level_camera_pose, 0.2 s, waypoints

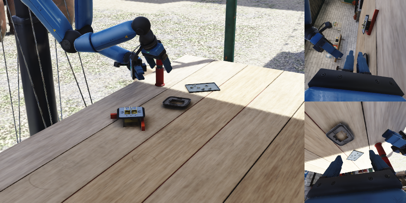R 24 574 1716, 34 87 36, -73 0 68, 82. L -65 642 1803, 24 3 -97, 0 100 3, 15. Base. Camera 740, -1 39 92, 100 2 0
R506644679534587536427500568082 L484661701524503403500600503015 B500500500

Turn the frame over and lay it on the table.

L484661700524503403500600503015 B500515500
